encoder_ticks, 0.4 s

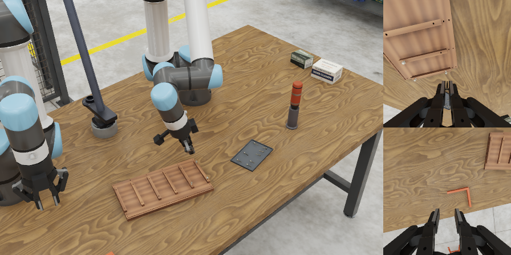R joints -19 -13 108 96 90 -3, 481 -420 301, 1 -1 -100, 27 96 0, 30. L joints 34 11 115 116 106 98, 401 109 106, 2 33 -94, -89 44 14, 6. Camera 1312 -627 1140, -60 49 -63, 65 76 -2
1836,1903,3279,3143,3073,2015,30,2435,2173,3356,3366,3256,3159,6

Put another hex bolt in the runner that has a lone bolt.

1835,1903,3280,3143,3072,2014,30,2564,2290,3293,3336,3382,3474,5
